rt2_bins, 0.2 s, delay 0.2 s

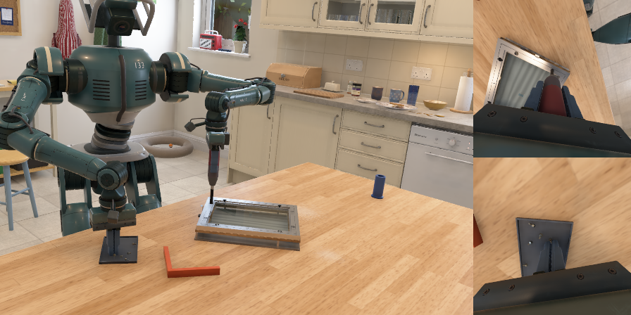R 513 -122 15, 0 0 -100, -1 -100 0, 2. L 367 233 174, 0 0 -100, -94 34 0, 35. Base. Camera 1623 -395 614, -84 47 -28, 47 88 7

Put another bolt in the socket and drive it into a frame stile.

0 128 128 131 128 128 128 255 128 128 128 128 128 128 253 128 128 128
